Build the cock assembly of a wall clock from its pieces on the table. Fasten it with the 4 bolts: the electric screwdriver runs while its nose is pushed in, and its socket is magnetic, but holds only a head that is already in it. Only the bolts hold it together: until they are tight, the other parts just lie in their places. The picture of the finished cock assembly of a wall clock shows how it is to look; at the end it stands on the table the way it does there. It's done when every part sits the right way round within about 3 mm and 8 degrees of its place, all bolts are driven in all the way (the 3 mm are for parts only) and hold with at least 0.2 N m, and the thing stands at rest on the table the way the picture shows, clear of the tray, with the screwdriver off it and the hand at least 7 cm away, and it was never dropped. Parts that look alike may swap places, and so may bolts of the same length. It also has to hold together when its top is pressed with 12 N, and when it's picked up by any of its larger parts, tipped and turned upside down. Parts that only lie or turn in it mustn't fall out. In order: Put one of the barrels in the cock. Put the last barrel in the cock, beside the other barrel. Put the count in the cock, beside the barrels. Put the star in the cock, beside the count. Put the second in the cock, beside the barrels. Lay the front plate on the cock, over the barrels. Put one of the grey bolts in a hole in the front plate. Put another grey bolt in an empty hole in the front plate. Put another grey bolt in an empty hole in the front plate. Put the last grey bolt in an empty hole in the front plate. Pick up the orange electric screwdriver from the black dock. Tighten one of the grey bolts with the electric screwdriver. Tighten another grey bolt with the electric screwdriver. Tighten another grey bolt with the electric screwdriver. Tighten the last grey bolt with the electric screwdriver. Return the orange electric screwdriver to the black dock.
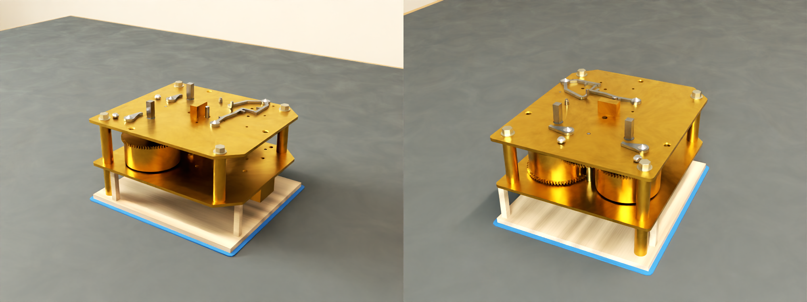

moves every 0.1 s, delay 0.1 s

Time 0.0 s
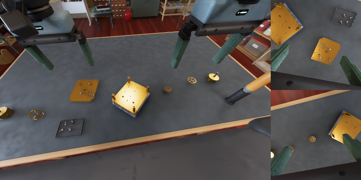C554 R540542301500600500401500485110e608522296 L451550308500600500401500485110e391529274

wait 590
R500501500 L500501500
hold
Re503495498 L500501500e498495498
R500501500
Re505491496 Le497491495
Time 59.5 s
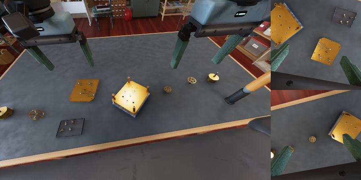C555 R537542302500600500401500484110e606521297 L448550308500600500401500484110e388528274

Re505490496 L500503500e497491495
Re505487495 Le497487494
Re505489495 Le498489494
Re505488494 Le498488493
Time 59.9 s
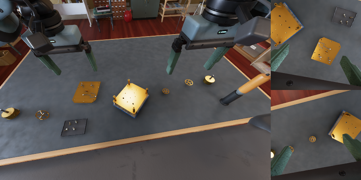C555 R537548300500600500401500485110e607523292 L448555307500600500401500485110e386529271

Re504488494 Le499488493
Re504488494 Le499488493
R500500500e503488494 L500500500e500488494
Re503490494 Le500490494
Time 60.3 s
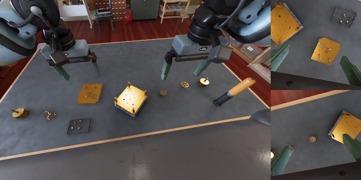C555 R539563309500600500401500485110e611532299 L450570316500600500401500485110e387539277

R500499500 L500498500
R500499500e501494497 Le500494497
hold
hold
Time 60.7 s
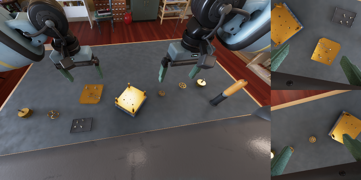C555 R541566312500600499401500484110e614532301 L451574318500600499401500484110e390539277

L500501499
hold
hold
hold
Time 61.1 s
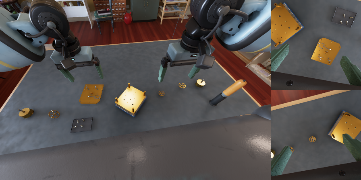C555 R541566312500600500401500484110e614532301 L451574319500600500401500484110e389539277

hold
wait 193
R501500500500500500496 L499500500500499500497
R505502503500501500500e505498496 L495502500500497500500e496497496
R510506506500503500487 L488504499500493500490e490493491
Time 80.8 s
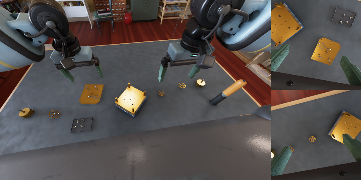C555 R541566312500600500401500484107e614532301 L451574319500600500401500483107e389539277

R519511511500505500500 L478506498500485500500e483489484
R527516516500507500484 L469510496500479500487
R533518522500509500500 L462511495500474500500
R537521524500510500483 L457515494500471500488e474504472
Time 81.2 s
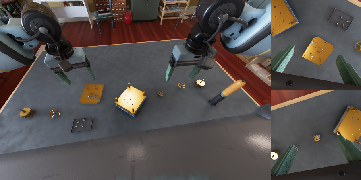C555 R547575311500600500400500491080e619538289 L441581312500600500407500464084e381540265

R539522525500510500500e521507480 L456515495500470500500
R539522525500510500484 L456515496500470500487
R538521525501510500500 L455515496500470500500
R538522525501510499486 L454516496500470500487
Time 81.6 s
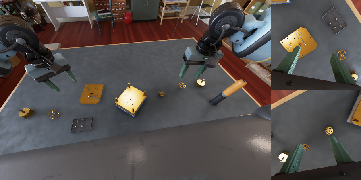C555 R565580328499600499400499506049e629538288 L424583315500600500431500427058e373538258

R538523525500510499500 L454516495500470500500
R538522525500510500496 L455516495500470500490
R539522525501510500500 L455516496500470501500
R540522525501510500500 L455516496500470501497e491500478
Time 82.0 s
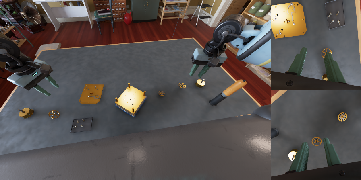C555 R581589339499600499402500521031e633541283 L404590313500600500470500404035e366541246

R540522525500510500500 L455515495500470500500
R539521526500510500500 L455514495500470500500
R538521525500510499500 L457516496500471500500
R539521525501510499500 L457516497500470500500
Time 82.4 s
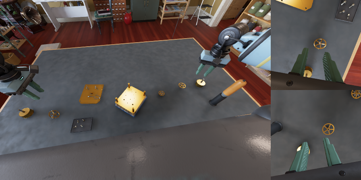C555 R597602343499600499407499536031e632547274 L383600305500600500515500401032e361545231

R539522524501510500500e493503508 L457516496500470501500
R538523524501510500500 L456516495500470501500
R535523523501509499500 L455516495500470500500
R530525520500508499500 L454517495500470500500
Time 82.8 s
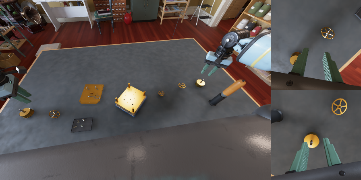C555 R614612354499600500413499549031e629550278 L364607304500600500557500418032e360547227

R521522516501506500500 L454515497501470501500
R512521510501504500500 L455514496500471501500
R504515506 L459515495500474500500
R500509502 L465516495500477500500
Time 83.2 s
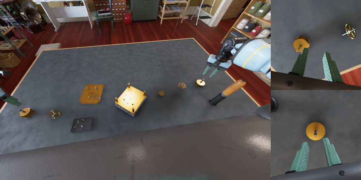C555 R624623360500600500418500557031e623554284 L345614301500600500587500451032e360549227

R498505501 L475518497500483501500
L486518498501490501500
L494514499
R500499500 L499509500
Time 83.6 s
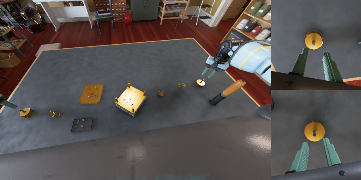C555 R624625361500600500418500558031e622556285 L333622300500600500597500475032e361552230

L501504501500500500500
hold
R500500500
hold
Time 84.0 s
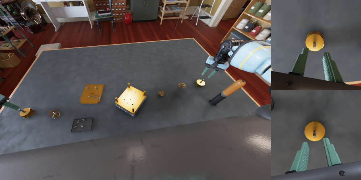C555 R624625361500600501418500558031e622555285 L333624300500600500597500476032e361553230

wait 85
L499502500500501500496
L499506501500502500500
L499512501500503500493
L498518501500505500500
L498520501500505500500
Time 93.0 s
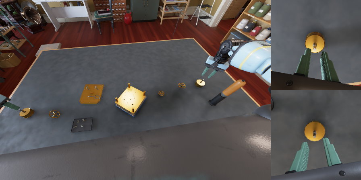C555 R624625361500600501418500558031e622555285 L333627300500600500596500473021e362554231

L499518500500504500500
L499512500
L499508500
L500505500500500500503
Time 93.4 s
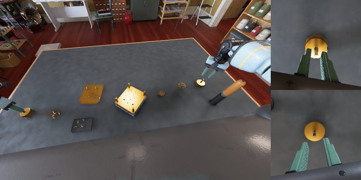C555 R624625361500600501418500558031e622555285 L332634300500600500595500468021e363557233

hold
L500500500500500500496
L500499500500500500476
hold
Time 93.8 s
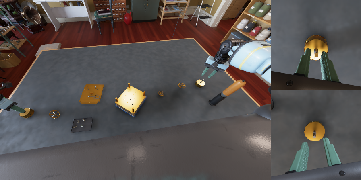C555 R624625361500600501418500558031e622555285 L332636300500600500595500468020e363558234

hold
hold
L500498500
L500495500
L499490500
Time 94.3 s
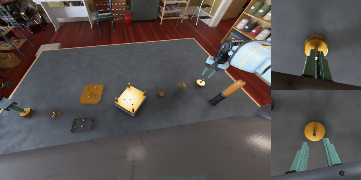C555 R624625361500600501418500558031e622555285 L332635300500600500595499468005e363558234

L499484500
L500483499
L500486500
L500491500
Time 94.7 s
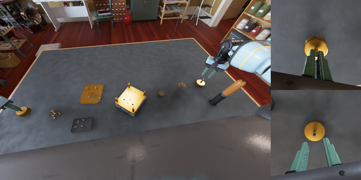C555 R624625361500600501418500558031e622555285 L332630300500600500595500468005e362556232

hold
hold
hold
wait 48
L503498500500501500500
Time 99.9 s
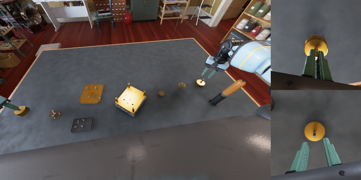C555 R624625361500600501418500558031e622555285 L332628300500600500595500468005e362555232

L507496501500504501500
L514492502500509501500
L523487503500515500500e496491494
L532482505500520499500
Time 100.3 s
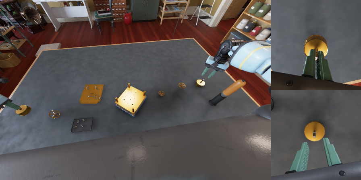C555 R624625361500600501418500558031e622555285 L336626301499600500591500459005e362554230

L539481506500524499500
L543481507500527500500
L544482506500528500500
L545484506500528499500
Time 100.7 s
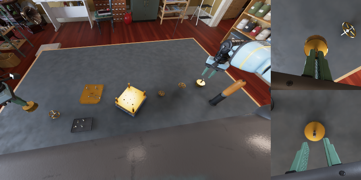C555 R624625361500600501418500558031e622555285 L353618303499600500570501428005e360550228

L546487506500529499500
L547490507500530500500
L547494506500530500500
L546496505500530500500e504498514
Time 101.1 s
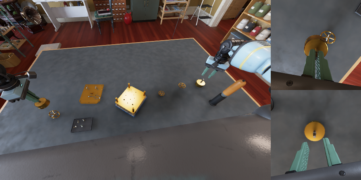C555 R624625361500600501418500558031e622555285 L373613306500600500532501405005e361550230

L547497506499530500500
L548496506500530500500
L549496506500531499500
L548495507500530499500
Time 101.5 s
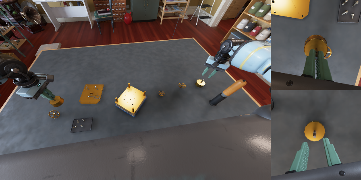C555 R624625361500600501418500558031e622555284 L393611308499600500487500401005e363549236

L548494508500530500500
L548493508500530500500
L548493507500530500500e517498528
L547494506500530500500
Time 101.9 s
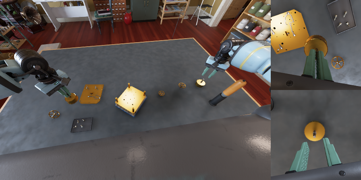C555 R624625361500600500418500558031e622555284 L414609312500600500445500417005e369551247

L547495506500530499500
L547497505500530499500
L547495506500530500500
L547495506500530500500
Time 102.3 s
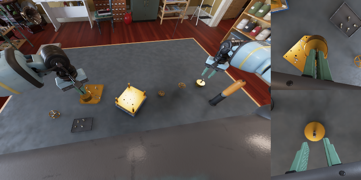C555 R624625361500600500418500558031e622555285 L434608314500600500414500450005e377551260

L547495506500530500500
L548495506500531500500e531496527
L548495506501530500500
L549496507501530500500
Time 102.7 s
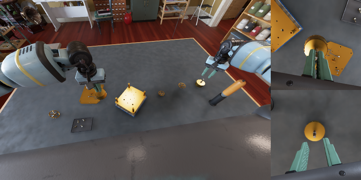C555 R624625361500600500418500558031e622555285 L455606317500600500400500493005e390551272

L548498508500530500500
L544500507500529500500
L540504506500526499500
L532508504500521499500
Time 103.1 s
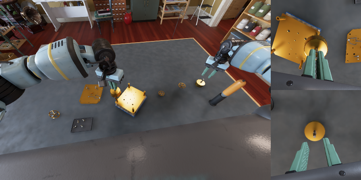C555 R624625361500600501418500558031e622555285 L475606320500600500407500537005e406550281

L521512502501514500500
L512512501501508500500
L505510500
L501506500
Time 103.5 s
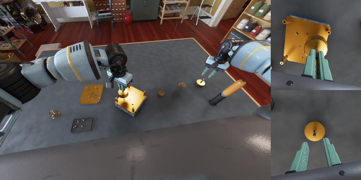C555 R624625361500600501418500558031e622555285 L483611321500600500415500553005e415552285

hold
hold
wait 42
L500500500
L500503500
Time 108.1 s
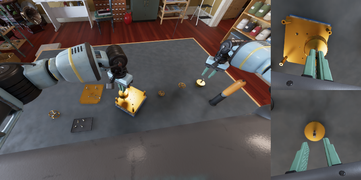C555 R624625361500600501418500558031e622555285 L483612321501600501415500553005e415553285

L500508499
L499514499
L499518499
L498518499
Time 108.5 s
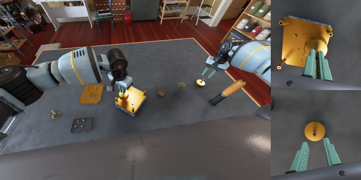C555 R624625361500600501418500558031e622555285 L483617321500600500415500553005e415555284

L499516499
L499512500
L500507500
L500504500
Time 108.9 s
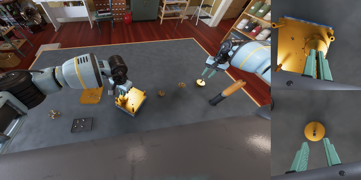C555 R624625361500600501418500558031e622555285 L483623321500600501415500553005e415559284

hold
L500500500
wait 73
L500500499
hold
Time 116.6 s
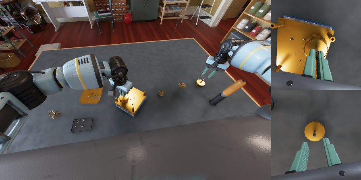C555 R624625361500600501418500558031e622555285 L483624321501600501415500553005e415559284

hold
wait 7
L501501500
L501503500
L500503499
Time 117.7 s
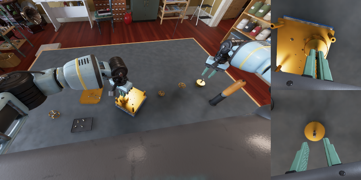C555 R624625361500600501418500558031e622555285 L483625321501600501415500553005e415560284

hold
hold
L500502500499501500500
hold
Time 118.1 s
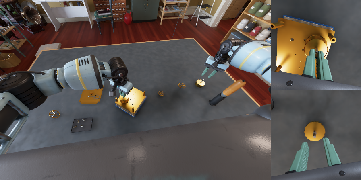C555 R624625361500600501418500558031e622555285 L483625321501600501415500553005e415560284

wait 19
L500501499
L500499499
L500497499
L500496500
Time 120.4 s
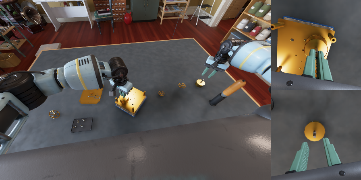C555 R624625361500600500418500558031e622555285 L483625320501600500416500554005e415560283

hold
hold
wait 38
L499500500
hold
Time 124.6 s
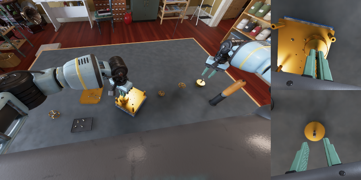C555 R624625361500600501418500558031e622555285 L483624321501600500416501554005e415559284

hold
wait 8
L500499501
hold
hold
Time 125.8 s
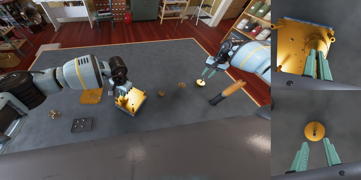C555 R624625361500600501418500558031e622555285 L483624321501600500416501554005e415560284

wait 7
L500501500
L500504500500499500500
L500504500
hold
hold
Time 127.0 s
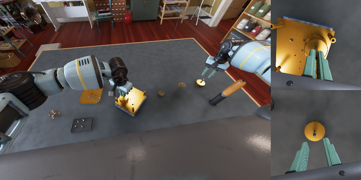C555 R624625361500600501418500558031e622555285 L483625321501600500415501553005e415560283

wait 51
L501500500500500500514
L501500500500500500509
hold
hold
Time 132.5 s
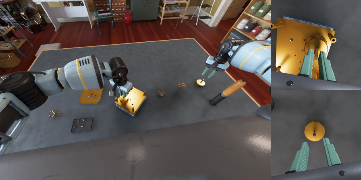C555 R624625361500600501418500558031e622555285 L483625321501600500415501553014e416560284

L499499500
L500496500
L500491500
L500485500
L500481500
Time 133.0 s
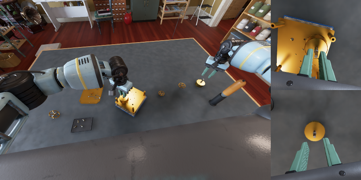C555 R624625361500600501418500558031e622555285 L483623321501600500415501553014e415559284

L500480499
L499483499
L499489500
L500494500
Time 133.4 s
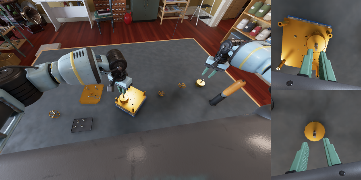C555 R624625361500600501418500558031e622555285 L483616321501600500415501553014e414555284

hold
L501499500
hold
hold
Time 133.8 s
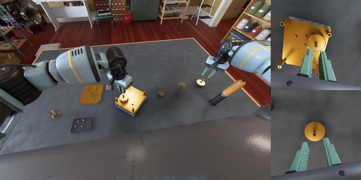C555 R624625361500600501418500558031e622555285 L483614321501600500415501553014e414554284

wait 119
R500500500500500500496
R500503499
R499508498500500500494
R500514497
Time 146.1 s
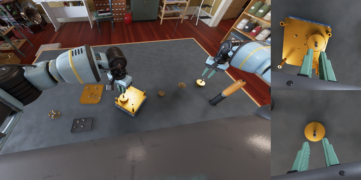C555 R624626361500600501418500558021e622556285 L483614321501600500415501553014e414554284

R500519497
R500519497
R500515499
R501510500
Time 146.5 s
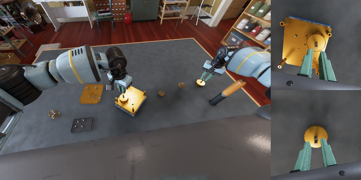C555 R624633359500600500418500558021e622558284 L483614321501600500415501553014e414554284

R500506500500500500503
R499503500
R499501500500500500496
hold
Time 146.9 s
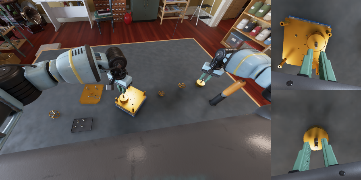C555 R624636360500600500418500558023e621560285 L483614321501600500415501553014e414554284

R500500500500500499480
hold
hold
hold
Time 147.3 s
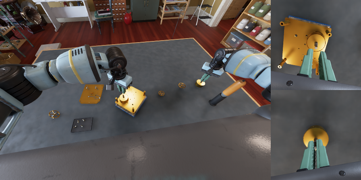C555 R624636360501600500418500558005e621560285 L483614321501600500415501553014e414554284

R500499500
R500496500
R500490500
R500484500
R500481500
R500485500
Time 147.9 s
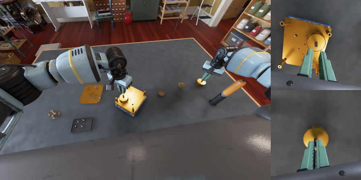C555 R624632359501600500418500558005e622558284 L483614321501600500415501553014e414554284

R501491500
R500496501
hold
hold
